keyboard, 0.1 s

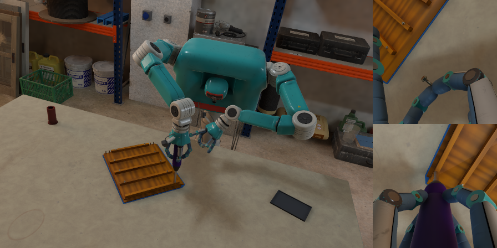R 53 751 954, 2 100 0, -14 0 99, 29, tips 0 -20 122, 21 0 122, 0 22 122, -21 0 122. L 154 822 1145, -63 77 -14, -28 -5 96, 0, tips 0 6 110, 82 0 119, 0 -5 111, -75 0 122. Base. Camera 915, 6 53 85, 99 -12 0

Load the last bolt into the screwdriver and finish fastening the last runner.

R> x15 middle 0 0 -1 L> a2 f2 w4 k1 e1
